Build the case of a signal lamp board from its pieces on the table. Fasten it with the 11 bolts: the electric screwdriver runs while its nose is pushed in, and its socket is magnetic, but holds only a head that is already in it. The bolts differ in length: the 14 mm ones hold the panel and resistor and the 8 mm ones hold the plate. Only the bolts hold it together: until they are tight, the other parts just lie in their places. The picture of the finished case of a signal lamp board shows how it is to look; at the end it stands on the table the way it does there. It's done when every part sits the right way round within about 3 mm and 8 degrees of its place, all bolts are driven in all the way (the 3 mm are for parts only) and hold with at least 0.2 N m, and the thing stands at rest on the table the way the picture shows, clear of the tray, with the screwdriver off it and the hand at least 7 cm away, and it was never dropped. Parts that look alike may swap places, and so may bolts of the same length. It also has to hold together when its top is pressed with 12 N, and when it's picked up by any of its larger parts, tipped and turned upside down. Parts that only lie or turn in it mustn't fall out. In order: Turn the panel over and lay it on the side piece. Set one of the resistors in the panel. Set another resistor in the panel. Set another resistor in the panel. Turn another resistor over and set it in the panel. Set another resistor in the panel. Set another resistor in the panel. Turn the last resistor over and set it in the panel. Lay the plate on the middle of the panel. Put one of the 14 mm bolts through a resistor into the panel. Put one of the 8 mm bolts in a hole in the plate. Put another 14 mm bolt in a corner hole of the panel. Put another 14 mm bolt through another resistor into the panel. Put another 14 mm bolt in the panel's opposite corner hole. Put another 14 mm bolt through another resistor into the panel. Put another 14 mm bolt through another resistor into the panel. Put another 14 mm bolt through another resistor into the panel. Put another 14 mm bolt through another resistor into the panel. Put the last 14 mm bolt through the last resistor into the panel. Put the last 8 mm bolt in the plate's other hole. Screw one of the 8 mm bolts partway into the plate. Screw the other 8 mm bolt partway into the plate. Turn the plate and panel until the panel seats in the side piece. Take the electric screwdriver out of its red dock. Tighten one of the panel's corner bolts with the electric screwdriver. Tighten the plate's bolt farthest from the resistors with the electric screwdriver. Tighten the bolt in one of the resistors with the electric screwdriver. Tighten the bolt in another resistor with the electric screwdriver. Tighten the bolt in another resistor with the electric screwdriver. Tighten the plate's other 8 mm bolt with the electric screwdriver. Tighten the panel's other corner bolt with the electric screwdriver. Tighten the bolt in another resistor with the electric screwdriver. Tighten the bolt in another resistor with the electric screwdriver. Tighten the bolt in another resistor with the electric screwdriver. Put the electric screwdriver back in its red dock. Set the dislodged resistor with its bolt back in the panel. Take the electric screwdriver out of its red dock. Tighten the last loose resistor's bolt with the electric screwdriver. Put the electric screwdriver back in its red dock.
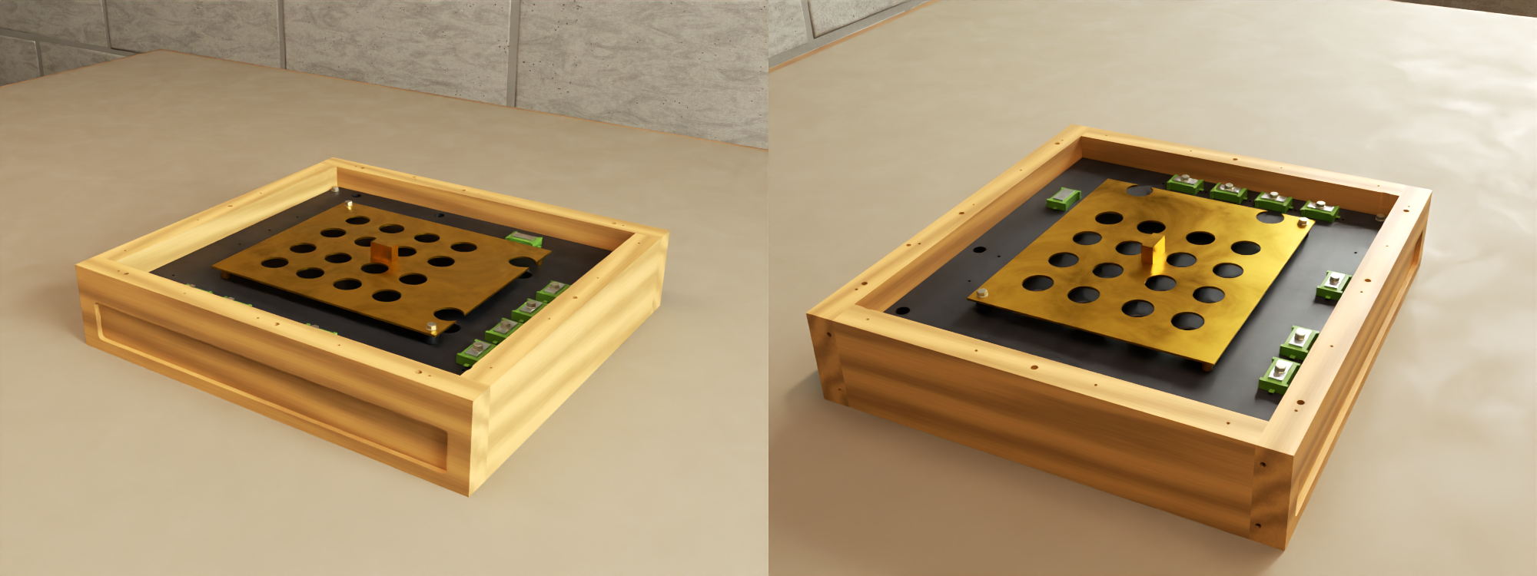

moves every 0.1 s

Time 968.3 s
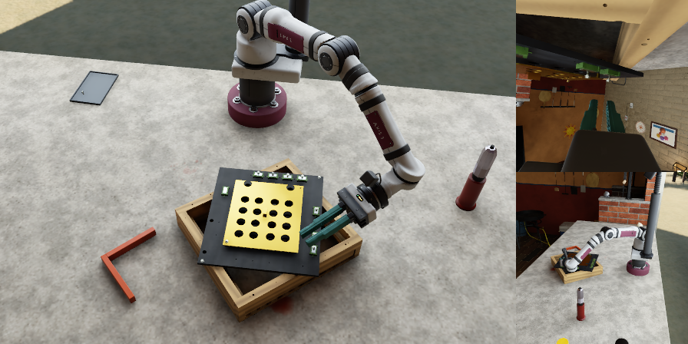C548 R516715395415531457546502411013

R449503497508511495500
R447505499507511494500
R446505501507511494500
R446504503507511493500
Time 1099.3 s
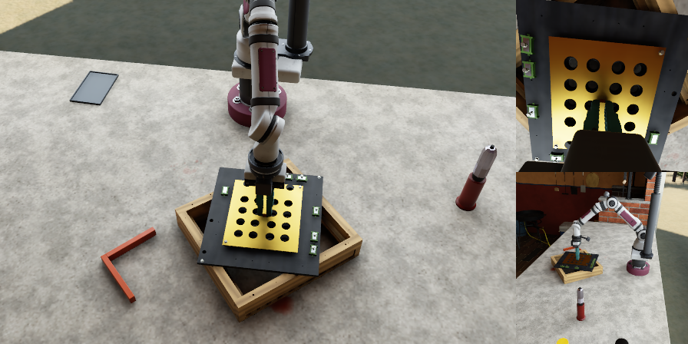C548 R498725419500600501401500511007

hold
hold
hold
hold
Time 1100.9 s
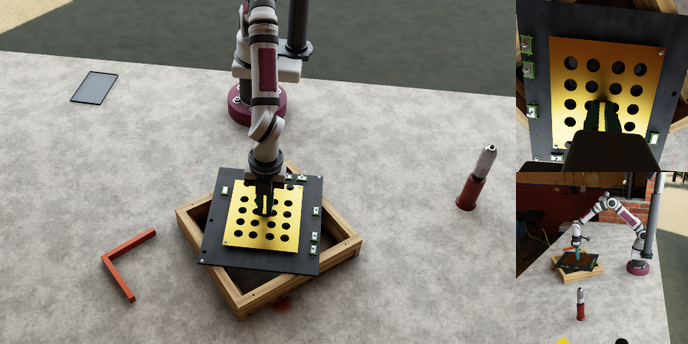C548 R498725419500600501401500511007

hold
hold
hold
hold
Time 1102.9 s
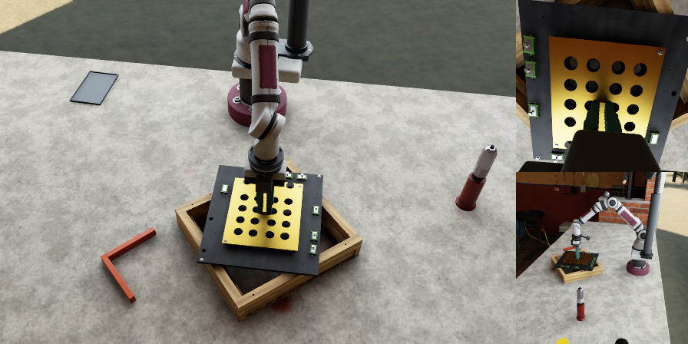C548 R498723419500600501401500511007

R500498500
hold
hold
hold
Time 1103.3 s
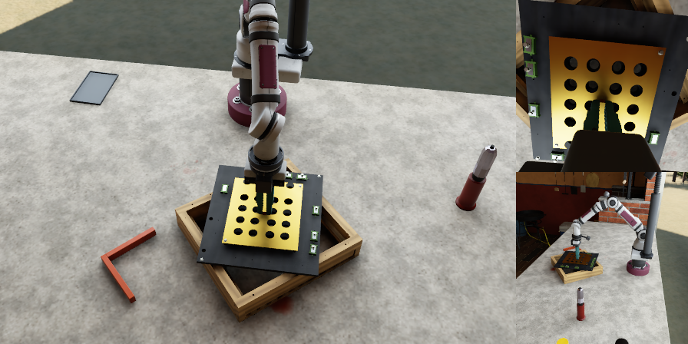C548 R498723419500600501401500511007

hold
hold
hold
hold
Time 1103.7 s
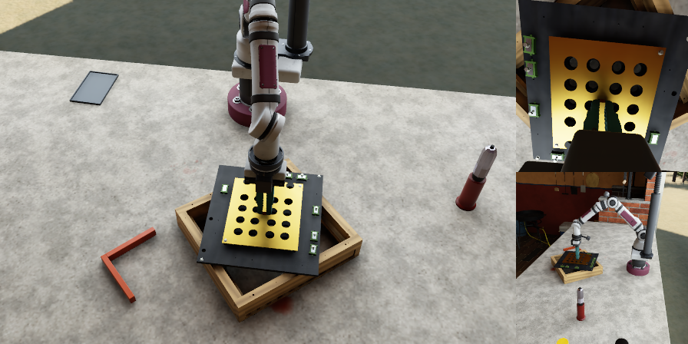C548 R498723419500600501401500511007

hold
hold
hold
hold
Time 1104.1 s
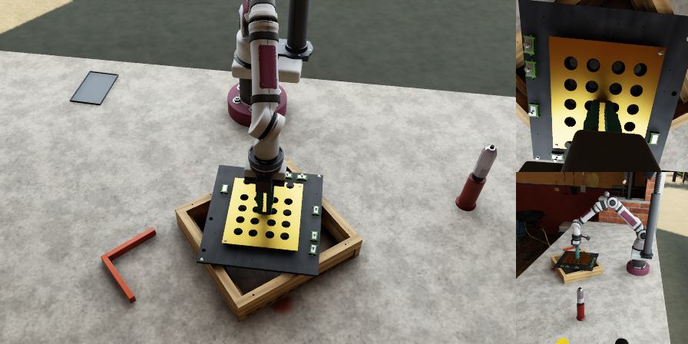C548 R498723419500600501401500511007

hold
hold
hold
hold
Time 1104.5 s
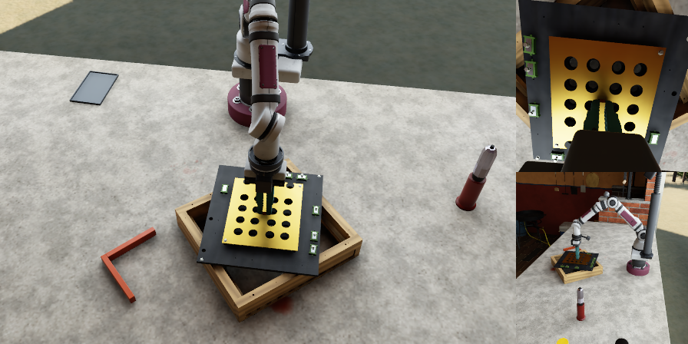C548 R498723419500600501401500511007

hold
hold
hold
hold
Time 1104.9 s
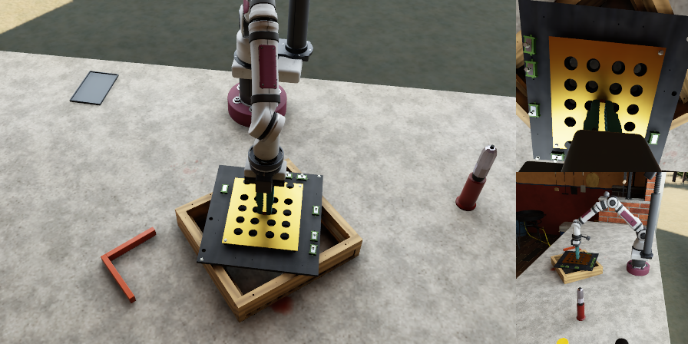C548 R498723419500600501401500511007

hold
hold
hold
hold
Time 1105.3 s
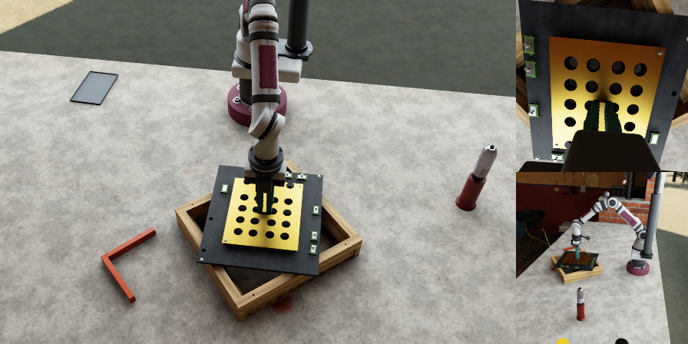C548 R498723419500600501401500511007

hold
hold
hold
hold
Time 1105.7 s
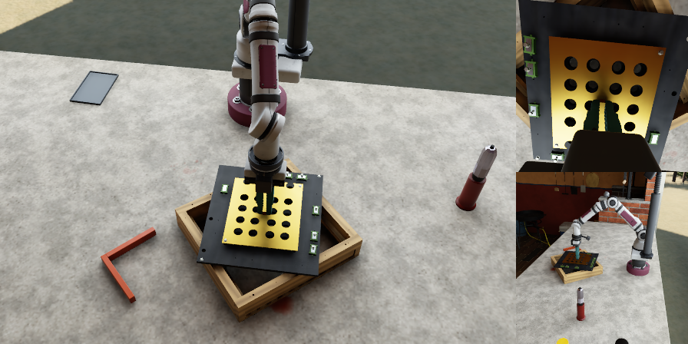C548 R498723419500600501401500511007

hold
hold
hold
hold
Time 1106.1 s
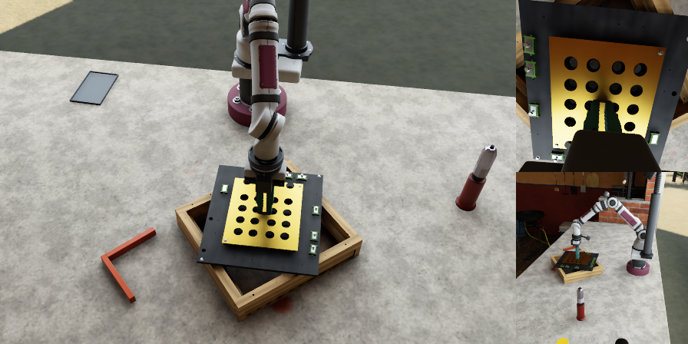C548 R498723419500600501401500511007

hold
hold
hold
hold
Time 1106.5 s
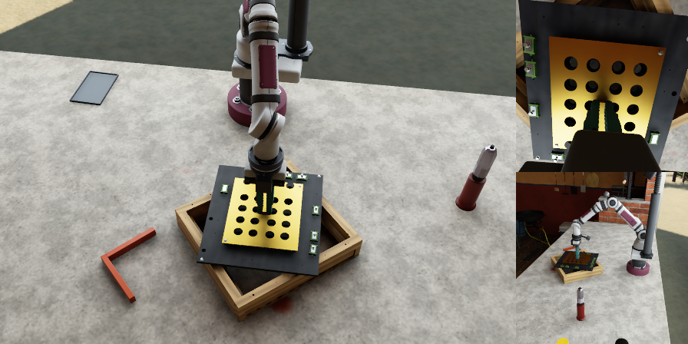C548 R498723419500600501401500511007

hold
hold
hold
hold
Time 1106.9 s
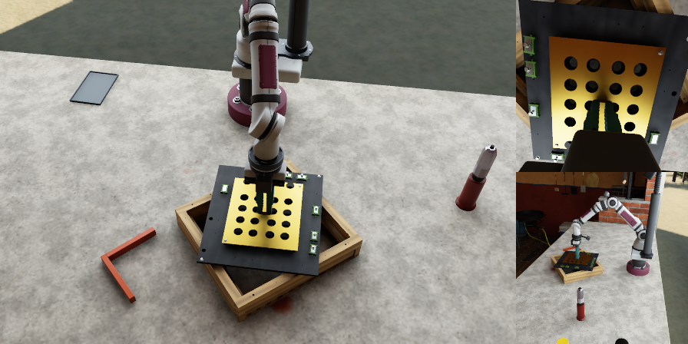C548 R498723419500600501401500511007

hold
hold
hold
hold
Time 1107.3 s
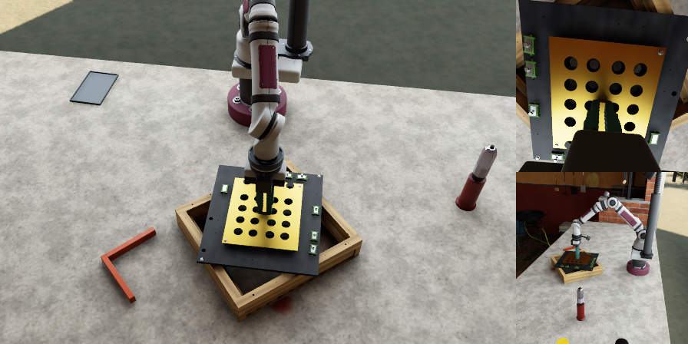C548 R498723419500600501401500511007

hold
hold
hold
hold
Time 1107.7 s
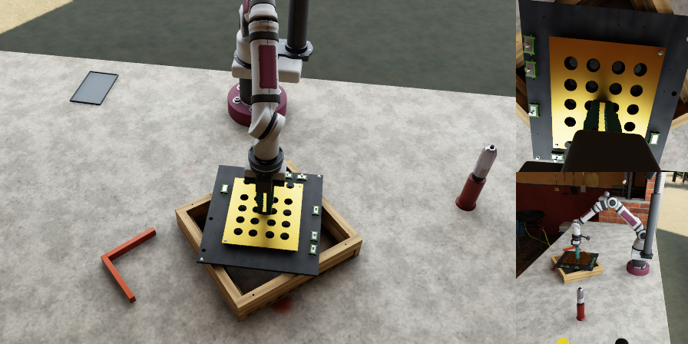C548 R498723419500600501401500511007

hold
hold
hold
hold
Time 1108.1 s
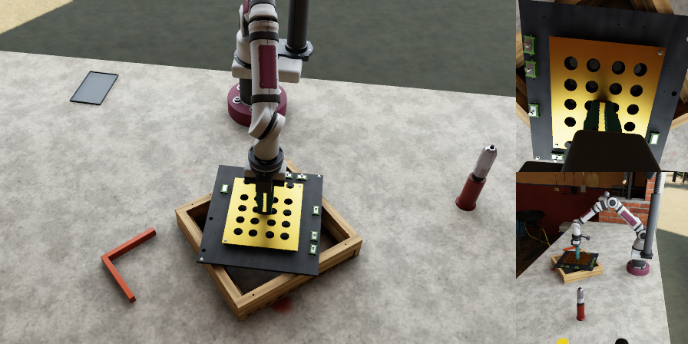C548 R498723419500600501401500511007

hold
hold
hold
hold
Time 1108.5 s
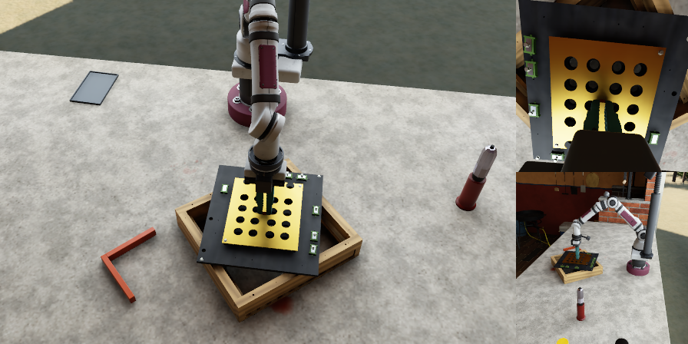C548 R498723419500600501401500511007

hold
hold
hold
hold
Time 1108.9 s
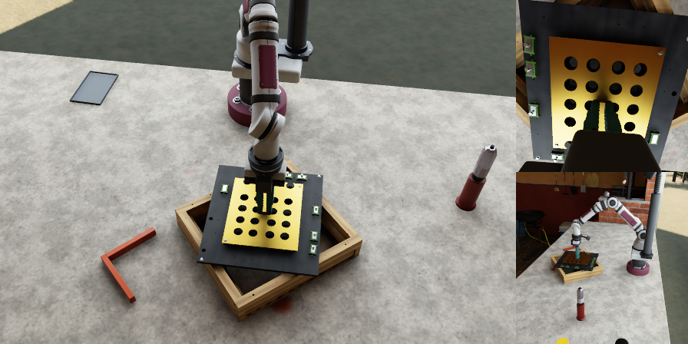C548 R498723419500600501401500511007

hold
hold
hold
hold
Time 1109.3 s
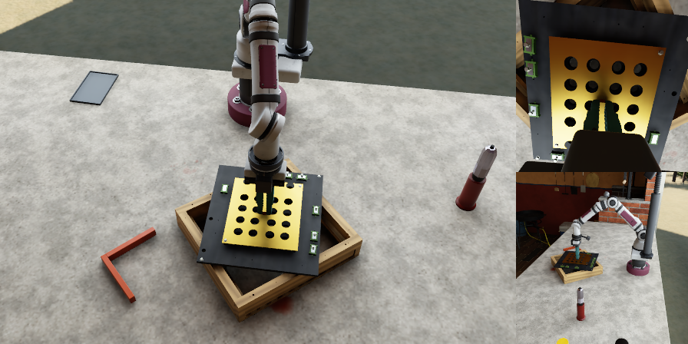C548 R498723419500600501401500511007

hold
hold
hold
hold
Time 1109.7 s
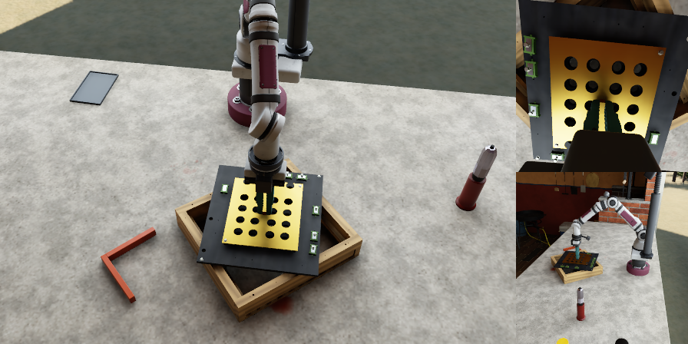C548 R498723419500600501401500511007

hold
hold
hold
R501497500
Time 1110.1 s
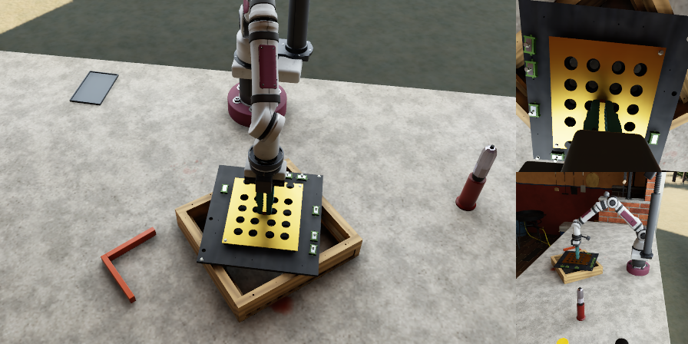C548 R498723419500600501401500511007

R501494500
R500491500
R499489500
R499489499501501500500
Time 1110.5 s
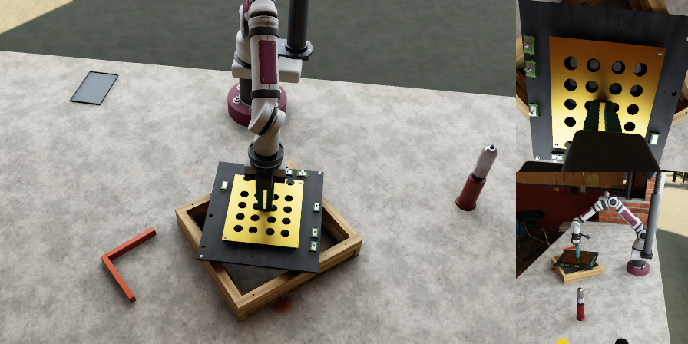C548 R498720420500600501401500512007

R500491498500504500500
R500494499500507500500
R501496498500510499500
R501498498500513498500
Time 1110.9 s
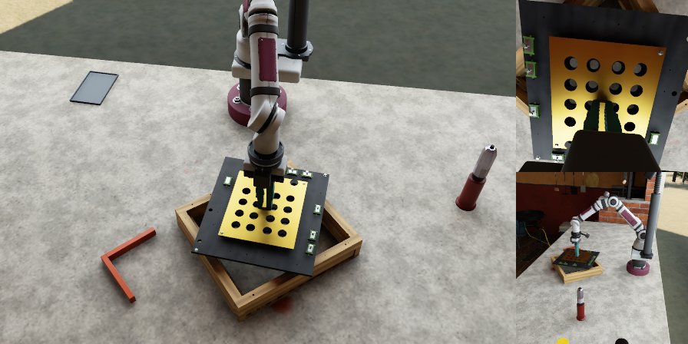C548 R499718419501600502403501524007

R501499498500513499500
R501498498500513499500
R502498498500513498500
R502499498500513498500
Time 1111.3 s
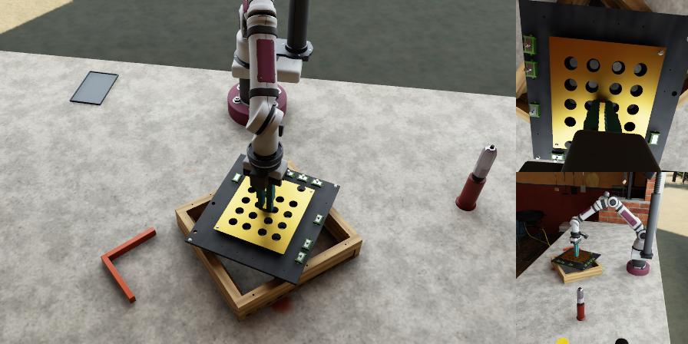C548 R499718418503600501410502543007

R502499498500513499500
R501498498500513499500
R501498498500513499500
R501498497500513499500
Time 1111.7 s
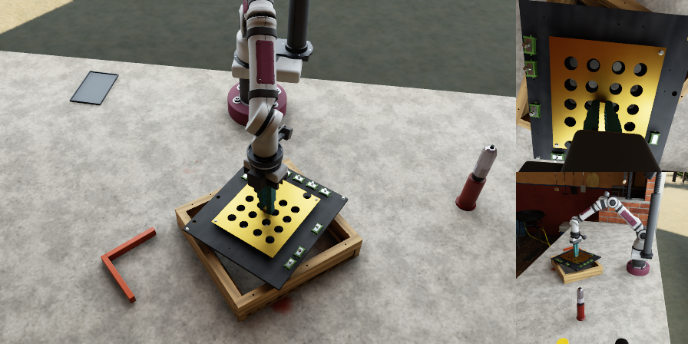C548 R500719417504600501420503560007

R502498497499513499500
R502498498499513498500
R501499498499513498500
R501499497500513499500
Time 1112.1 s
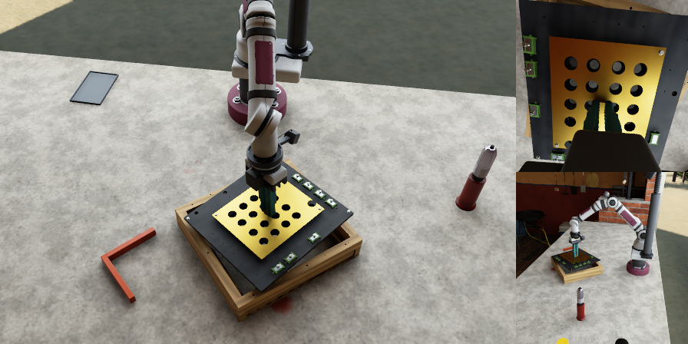C548 R500719416506600499434505575007

R501499497500513499500
R501498498499512499500
R500498498499509499500
R500498499499506499500
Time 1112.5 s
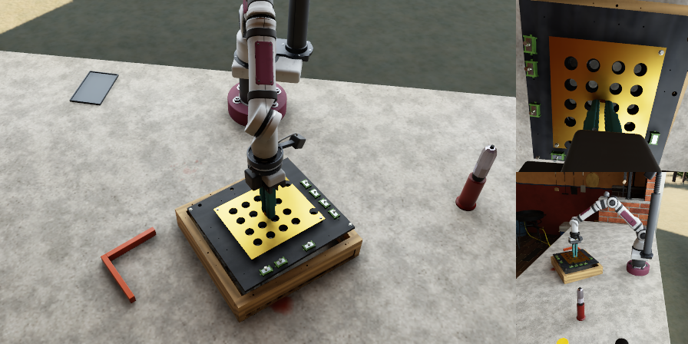C548 R501719415506600498447505585007

hold
hold
hold
hold
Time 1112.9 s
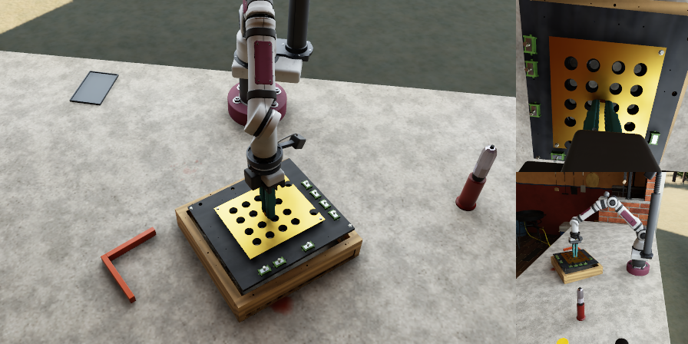C548 R501719415506600497448506585007

hold
hold
hold
hold
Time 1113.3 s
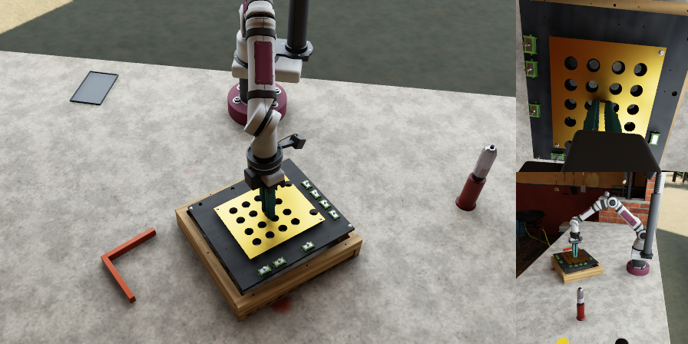C548 R501719415506600497448506585007

hold
hold
hold
hold
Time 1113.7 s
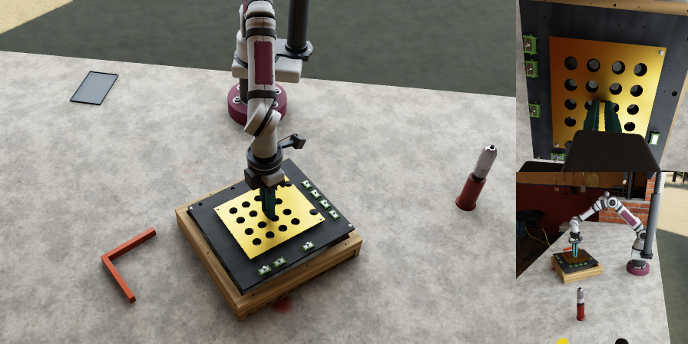C548 R501719415506600497448506585007

hold
hold
hold
hold
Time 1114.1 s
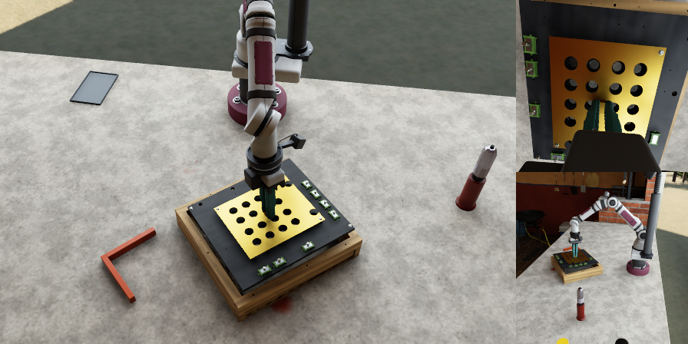C548 R501719415506600497448506585007

hold
hold
hold
hold
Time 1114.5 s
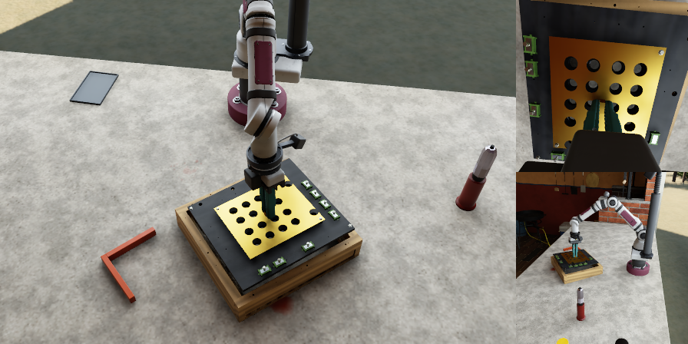C548 R501719415506600497448506585007

hold
hold
hold
hold
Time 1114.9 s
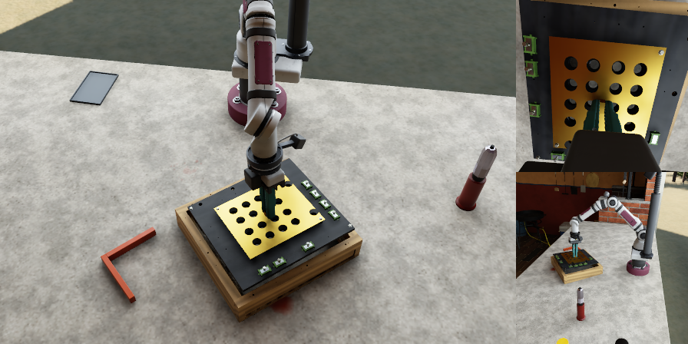C548 R501719415506600497448506585007

hold
hold
hold
hold
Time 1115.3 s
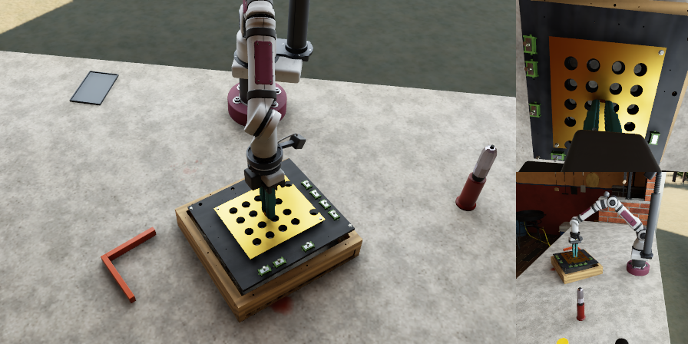C548 R501719415506600497448506585007

hold
hold
hold
hold
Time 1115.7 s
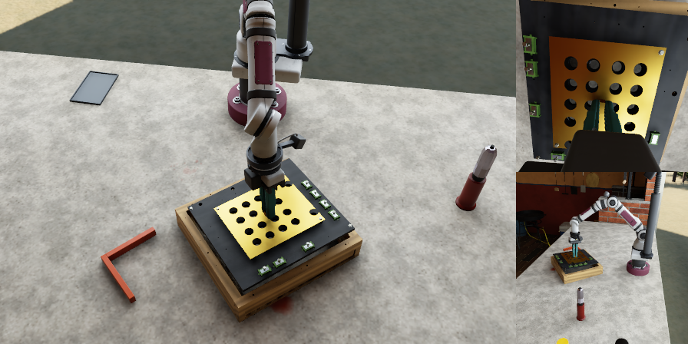C548 R501719415506600497448506585007

hold
hold
hold
hold
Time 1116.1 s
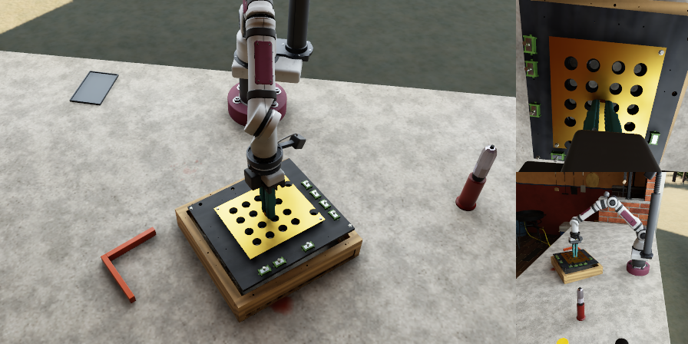C548 R501719415506600497448506585007

hold
hold
hold
hold
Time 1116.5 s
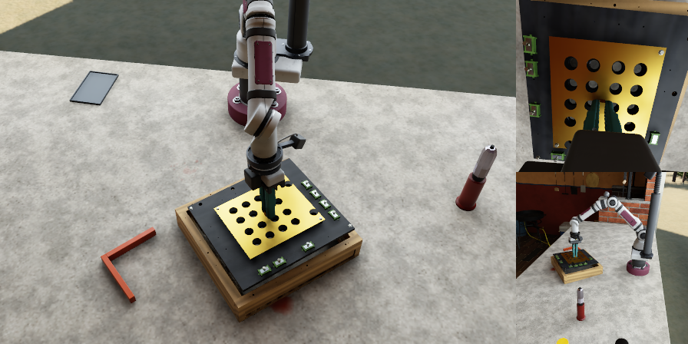C548 R501719415506600497448506585007

hold
hold
hold
hold
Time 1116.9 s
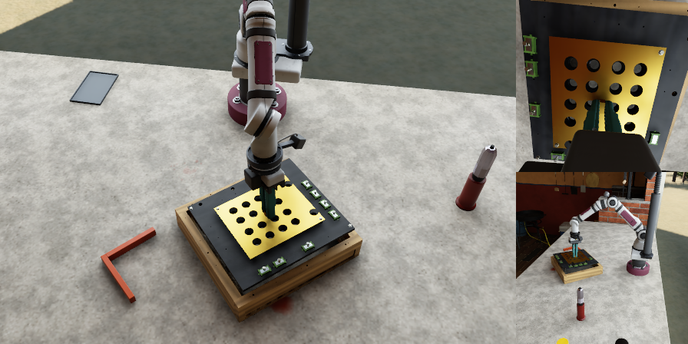C548 R501719415506600497448506585007

hold
hold
hold
hold
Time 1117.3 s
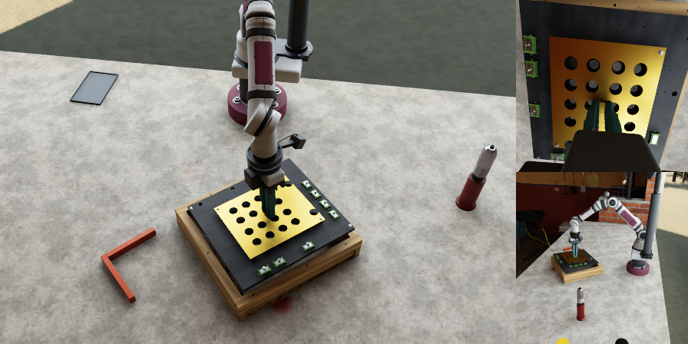C548 R501719415506600497448506585007

hold
hold
hold
hold
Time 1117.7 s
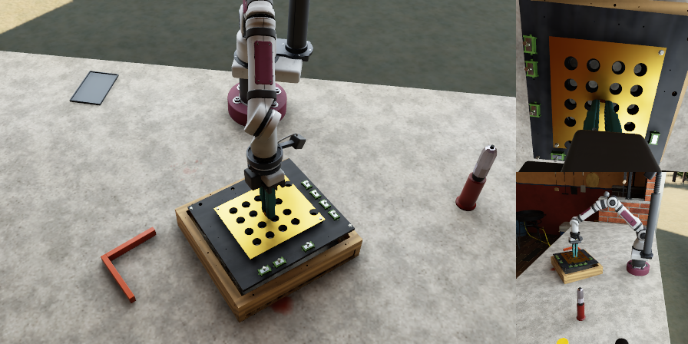C548 R501719415506600497448506585007

hold
hold
hold
hold
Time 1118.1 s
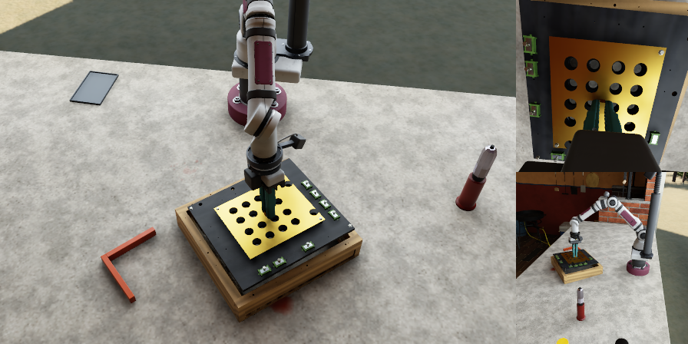C548 R501719415506600497448506585007

hold
hold
hold
hold
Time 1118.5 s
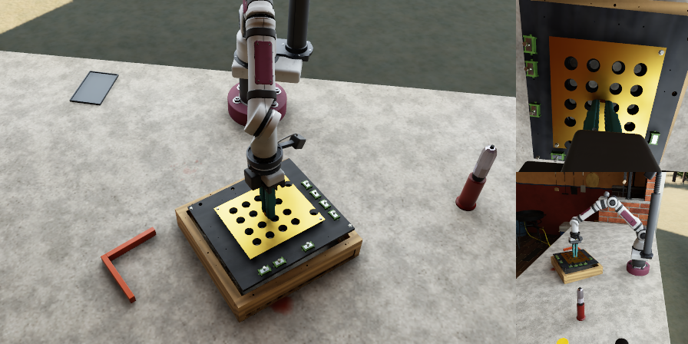C548 R501719415506600497448506585007

hold
hold
hold
hold
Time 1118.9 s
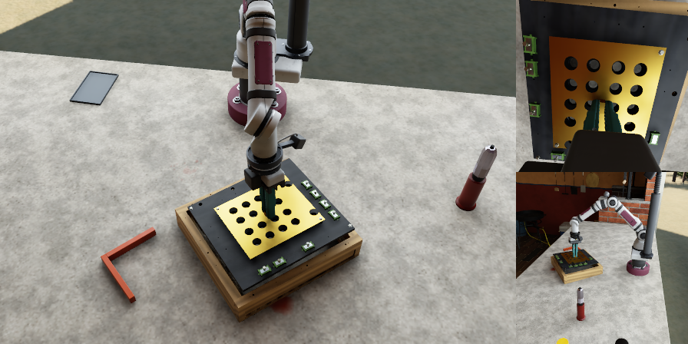C548 R501719415506600497448506585007

hold
hold
hold
hold
